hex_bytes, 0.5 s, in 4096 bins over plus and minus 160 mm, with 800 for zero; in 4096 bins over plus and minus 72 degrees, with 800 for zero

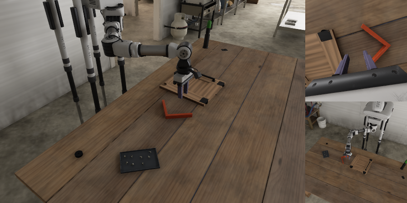R 154 589 850, 6 100 -4, -60 0 -80, 42. Base. Camera 672, 0 60 80, 100 0 0

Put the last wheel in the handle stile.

47CC777AF8007D77D89D2800800800
